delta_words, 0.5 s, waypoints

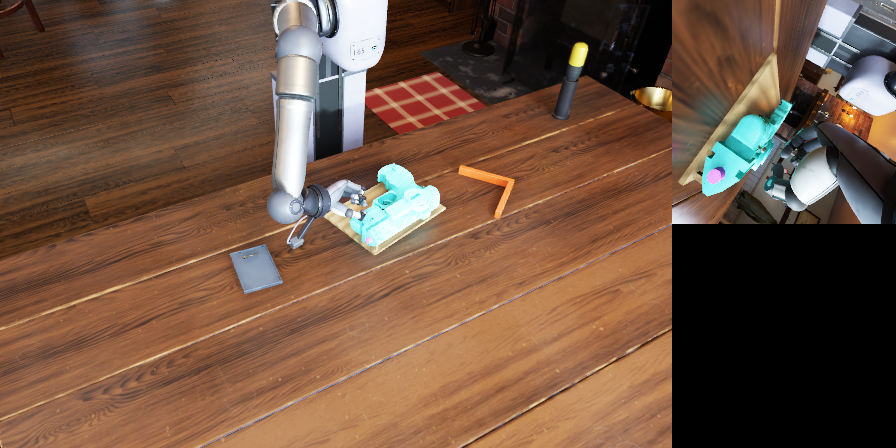R 74 810 951, 91 40 -6, 7 -1 100, 5, tips 15 27 90, 15 52 91, 6 37 62, -8 34 56. Base. Camera 884, 1 67 74, 100 -1 0

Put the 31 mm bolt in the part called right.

R right 10 up 28 away 3 tipaway 1 tipleft 18 close 1t500500500i500500500m500500499r500500499 B500500500
